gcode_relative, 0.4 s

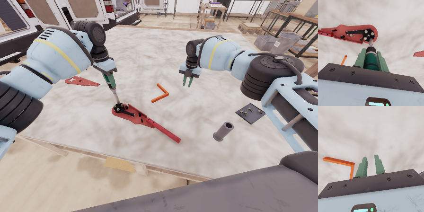R 695 -275 94, 0 0 -100, -62 -79 0, 22. L 667 144 177, -1 1 -100, 74 68 0, 30. Base. Head -10 49. Camera 206 -14 498, 65 -11 -76, -18 -98 0

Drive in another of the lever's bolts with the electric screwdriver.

T2 G91 G1 X-0.5 Y1.5 Z-1.9 A-0.3 B0.0 C0.0 S0.0
